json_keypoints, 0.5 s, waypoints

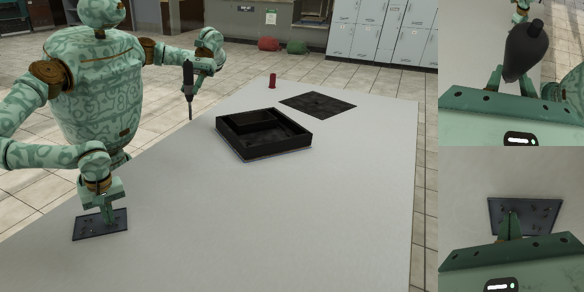R 485 -394 785, 2 1 -100, -49 -87 -2, 2. L 500 18 1052, 2 -74 -67, -100 0 -2, 35. Base. Camera 1088 -805 1407, -43 75 -50, 87 50 0
{"right": {"points": [482.4, -394.4, 904.7, 490.0, -384.3, 784.9, 479.4, -403.0, 784.5]}, "left": {"points": [497.9, 106.7, 1132.5, 472.5, 17.6, 1051.4, 527.9, 17.8, 1052.7]}, "base": [0.0, 0.0, 0.000]}

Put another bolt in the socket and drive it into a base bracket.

{"right": {"points": [418.9, -300.6, 937.1, 486.3, -279.3, 839.7, 480.4, -297.4, 833.7]}, "left": {"points": [496.8, 107.2, 1132.2, 476.3, 18.0, 1051.3, 522.0, 18.2, 1052.5]}}
